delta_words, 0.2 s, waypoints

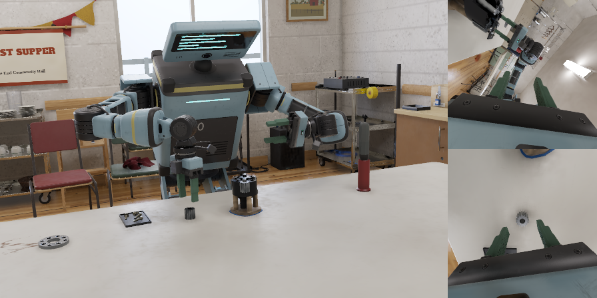R -127 415 1365, 0 100 0, 60 0 -80, 58. L 134 256 1501, -95 0 -31, 11 -93 -34, 50. Base. Camera 1247, -1 20 98, 100 5 0

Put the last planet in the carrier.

R down 5 tipaway 0 L right 0 tipaway 0
